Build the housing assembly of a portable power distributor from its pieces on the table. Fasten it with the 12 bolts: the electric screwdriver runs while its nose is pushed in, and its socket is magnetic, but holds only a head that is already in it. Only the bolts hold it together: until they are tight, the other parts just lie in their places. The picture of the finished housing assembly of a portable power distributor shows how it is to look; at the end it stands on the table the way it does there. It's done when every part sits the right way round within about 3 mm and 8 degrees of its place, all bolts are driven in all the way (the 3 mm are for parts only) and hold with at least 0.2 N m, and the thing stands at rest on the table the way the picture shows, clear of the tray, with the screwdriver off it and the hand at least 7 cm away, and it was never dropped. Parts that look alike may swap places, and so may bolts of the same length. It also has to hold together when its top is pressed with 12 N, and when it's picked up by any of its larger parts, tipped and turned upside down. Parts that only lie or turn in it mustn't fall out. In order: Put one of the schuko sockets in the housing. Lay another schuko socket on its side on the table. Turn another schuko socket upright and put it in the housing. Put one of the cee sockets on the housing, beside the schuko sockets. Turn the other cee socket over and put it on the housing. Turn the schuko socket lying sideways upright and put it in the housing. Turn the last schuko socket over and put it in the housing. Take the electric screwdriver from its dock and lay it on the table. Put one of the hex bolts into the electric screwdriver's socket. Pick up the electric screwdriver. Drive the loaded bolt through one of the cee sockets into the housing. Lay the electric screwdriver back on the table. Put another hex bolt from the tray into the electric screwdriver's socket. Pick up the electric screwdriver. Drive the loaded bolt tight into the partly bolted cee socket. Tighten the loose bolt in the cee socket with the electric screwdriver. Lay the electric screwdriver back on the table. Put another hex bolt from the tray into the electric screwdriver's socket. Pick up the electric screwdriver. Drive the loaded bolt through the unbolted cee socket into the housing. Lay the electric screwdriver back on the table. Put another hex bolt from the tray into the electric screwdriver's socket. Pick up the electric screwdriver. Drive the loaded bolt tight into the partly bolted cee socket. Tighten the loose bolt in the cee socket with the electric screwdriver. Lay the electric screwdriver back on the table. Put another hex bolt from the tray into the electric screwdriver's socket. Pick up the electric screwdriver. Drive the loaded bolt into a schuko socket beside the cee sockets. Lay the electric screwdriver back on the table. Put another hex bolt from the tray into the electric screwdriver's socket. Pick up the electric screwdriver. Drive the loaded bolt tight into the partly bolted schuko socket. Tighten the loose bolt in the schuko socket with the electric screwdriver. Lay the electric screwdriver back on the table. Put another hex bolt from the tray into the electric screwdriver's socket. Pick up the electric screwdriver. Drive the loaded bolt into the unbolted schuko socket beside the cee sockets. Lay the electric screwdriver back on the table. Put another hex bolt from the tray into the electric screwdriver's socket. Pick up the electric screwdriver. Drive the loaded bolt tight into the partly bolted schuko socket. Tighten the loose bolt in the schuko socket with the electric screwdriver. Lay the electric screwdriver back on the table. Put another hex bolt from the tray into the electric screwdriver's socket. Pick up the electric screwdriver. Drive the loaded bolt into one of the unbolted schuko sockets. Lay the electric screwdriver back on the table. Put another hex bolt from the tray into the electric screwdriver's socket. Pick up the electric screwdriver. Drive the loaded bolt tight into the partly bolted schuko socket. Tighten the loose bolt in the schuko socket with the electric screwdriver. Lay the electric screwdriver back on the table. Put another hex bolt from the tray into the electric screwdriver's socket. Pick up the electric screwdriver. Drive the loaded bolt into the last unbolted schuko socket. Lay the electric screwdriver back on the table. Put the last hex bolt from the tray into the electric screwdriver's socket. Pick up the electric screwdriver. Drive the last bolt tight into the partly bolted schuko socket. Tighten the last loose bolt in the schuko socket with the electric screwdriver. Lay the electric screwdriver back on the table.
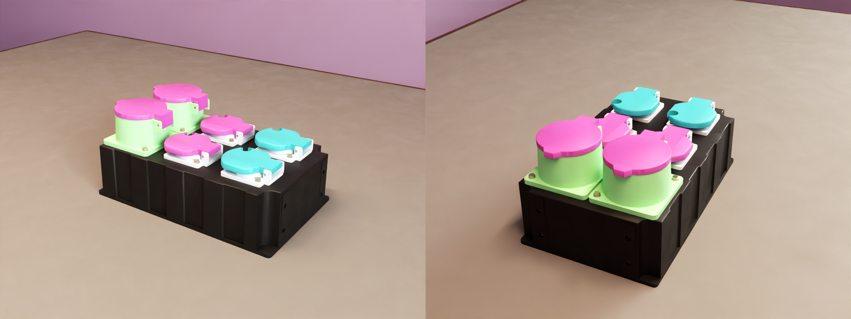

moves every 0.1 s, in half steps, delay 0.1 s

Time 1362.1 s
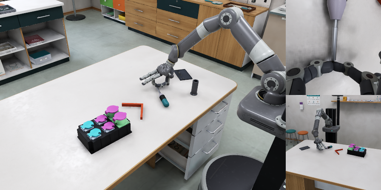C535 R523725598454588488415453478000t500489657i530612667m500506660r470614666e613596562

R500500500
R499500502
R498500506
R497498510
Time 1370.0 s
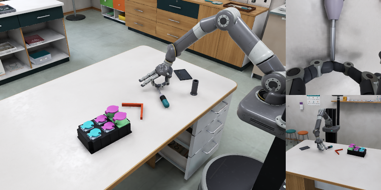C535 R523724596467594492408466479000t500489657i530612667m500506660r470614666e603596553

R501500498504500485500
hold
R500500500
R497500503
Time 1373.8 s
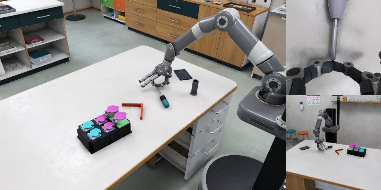C535 R524724596467594491409466475000t500489657i530612667m500506660r470614666e605596554

R503500497498500506500
R503500497497500513500e521494518
R503502497496500517500
R503502497495500519500
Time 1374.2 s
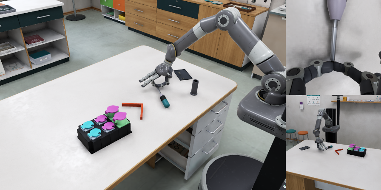C535 R524724596463592490411461475000t500489658i530612667m500506660r470614666e607595556

R504500498
R503500500499500504500
Rt500502499
R499500504
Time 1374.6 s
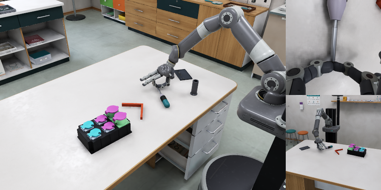C535 R524724596455588488415453476000t500489658i530612667m500506660r470614666e612595561

R498500509
R497500510
R498500509
hold
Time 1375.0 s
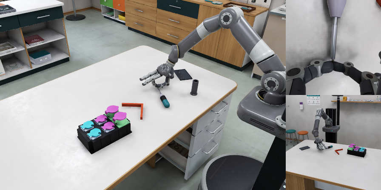C535 R523725597455588488415453476000t500489658i530612667m500506660r470614666e612595562

R500500503
hold
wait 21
R498502499500498500500
R497504497502496501500
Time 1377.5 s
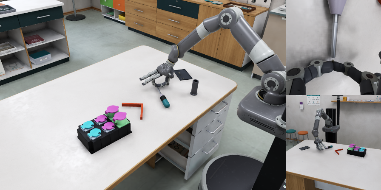C535 R523725598455588488415453476000t500489658i530612667m500506660r470614666e612596562

R498504496502496501500
R500504494502496501500
R498502493
R500500494
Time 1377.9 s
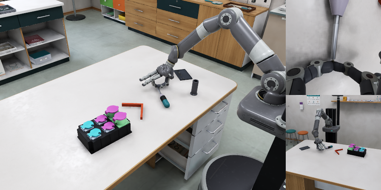C535 R523725597454588488416453473000t500489658i530612667m500506660r470614666e612596563

R500500494
R501500496
R501500496502500494500
R501500496503500487500
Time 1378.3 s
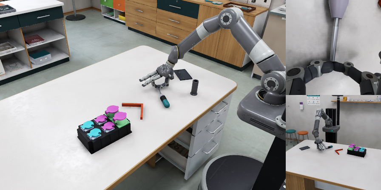C535 R523726596454588488416453473000t500489658i530612667m500506660r470614666e612596562

R498500496504500483500
R498500499504500483500
R498498499503500487500
hold
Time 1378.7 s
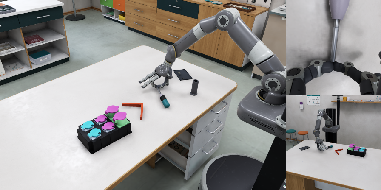C535 R523726595465593491411464472000t500489658i530612667m500506660r470614666e605596555

R500500500
R500500503
R498500506
R498500509
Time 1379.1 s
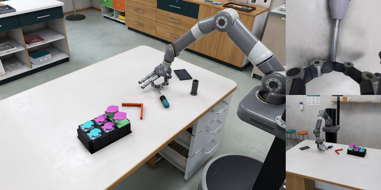C535 R523726596467594491411466471000t500489658i530612667m500506660r470614666e604596554

R499500510
R501500508
hold
R499502502
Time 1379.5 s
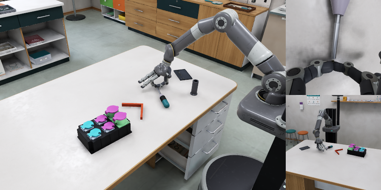C535 R523726597467594491411465471000t500489658i530612667m500506660r470614666e604597555

hold
R500500500
hold
hold
hold
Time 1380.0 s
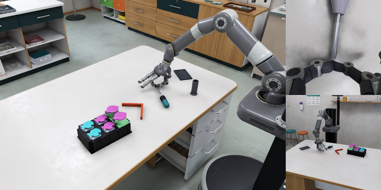C535 R523726598467594491411465471000t500489658i530612667m500506660r470614666e604597555

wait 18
R501498498
R502494494
R504492493
R505494491500502500500
R504496493
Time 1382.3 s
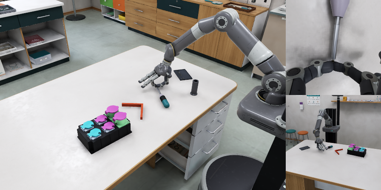C535 R523725597467594491411465472000t500489658i530612667m500506660r470614666e604596555

R502496494
R502500494
R500502494
R500502494498500506500
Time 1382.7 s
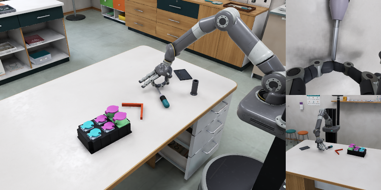C535 R524724595467594491410465472000t500489658i530612667m500506660r470614666e605595554

R500502494496500515500
R504500498496500517500
R506500500496500517500
R501498498497500513500
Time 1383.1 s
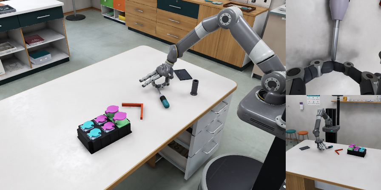C535 R524724595458590489414456473000t500489658i530612667m500506660r470614666e610594558

hold
R499500502
R499500504
R499498507
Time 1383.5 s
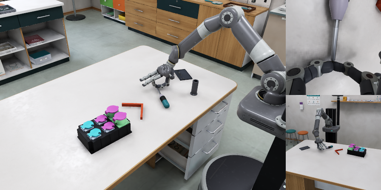C535 R523724595454588488416453473000t500489658i530612667m500506660r470614666e613595562

R499500510
R498500509
R499500507
hold
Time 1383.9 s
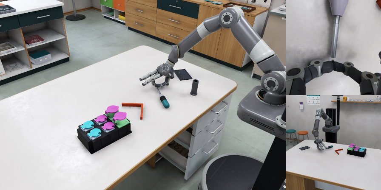C535 R523724597454588488416453474000t500489658i530612667m500506660r470614666e613595562

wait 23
R500502497
R500502494498500499500
R498502493
R498502493
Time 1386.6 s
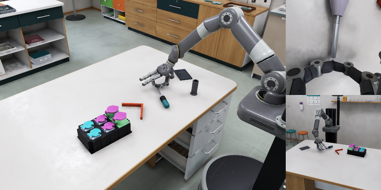C535 R523725596454588488416453474000t500489658i530612667m500506660r470614666e613596562

R501502493
R502500494
R503500497
R503500497
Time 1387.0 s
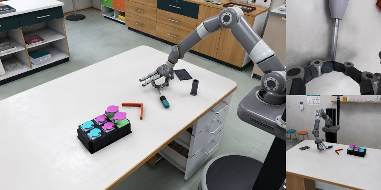C535 R523725595454588488416453474000t500489658i530612667m500506660r470614666e613595562

R500500497500500494500
R498500496503500487500
R495500496504500483500
R497500495504500483500
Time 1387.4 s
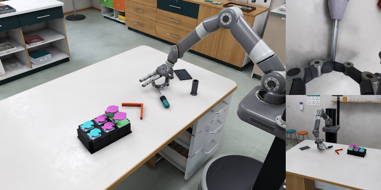C535 R523725594460591489413458473000t500489658i530612667m500506660r470614666e608595557

R498500499505502488500
R498500499502502494500
R500498500
R499498502
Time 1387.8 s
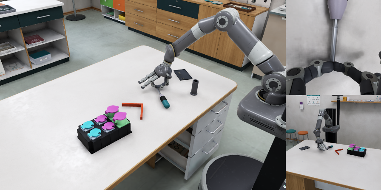C535 R523725594466594491410465473000t500489658i530612667m500506660r470614666e604595554

R498500506
R498500512
R498500512
R498500509
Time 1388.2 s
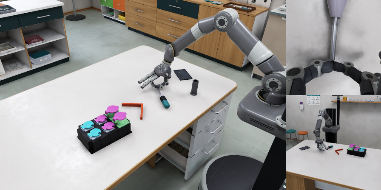C535 R523725596467594491410466473000t500489658i530612667m500506660r470614666e604596554

R499500504
R500500503
hold
hold
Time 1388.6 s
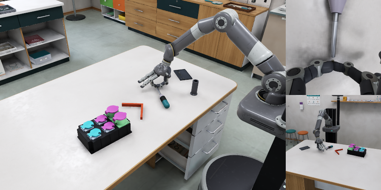C535 R522725597467594491410466473000t500489658i530612667m500506660r470614666e604597555

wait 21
R501498496
R505498491
R505496491
R504496493
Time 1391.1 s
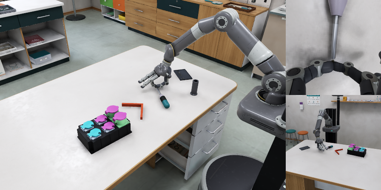C535 R523725596467594491410466473000t500489658i530612667m500506660r470614666e604596554

R502498491
R501500493e495496491
R501500496
R501500496499500502500
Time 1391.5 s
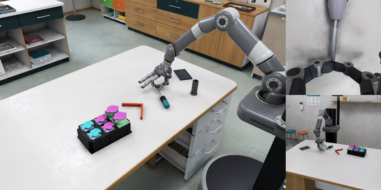C535 R523724594467594491410465473000t500489658i530612667m500506660r470614666e604595553

R504502495496500507500
R503500497496500515500
R503500497496500517500
R504498498496500517500
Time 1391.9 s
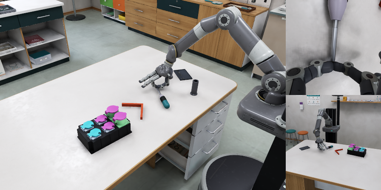C535 R523725594460591489413459474000t500489658i530612667m500506660r470614666e607594556

hold
R500498500
R499498502
R500500506
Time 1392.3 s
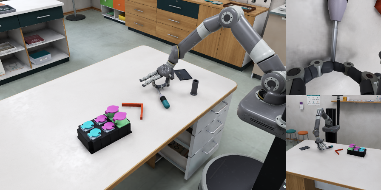C535 R523724593455588488415453475000t500489658i530612667m500506660r470614666e612594560

R499498510
R497496510
R498498509
R499500507
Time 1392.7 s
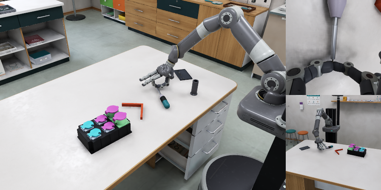C535 R523724595455588488415453475000t500489658i530612667m500506660r470614666e612595561

Rm500498498
Rm500497498
Rm500498498
Rm500498499
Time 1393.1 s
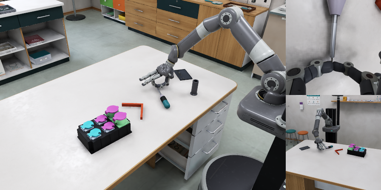C535 R523724596455588488415453475000t500489658i530612667m500506660r470614666e612595561

hold
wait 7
Ri500501499r500505496
Rt500499500i500505497m500502500
Rt500495500i500510493m500507500r500505496
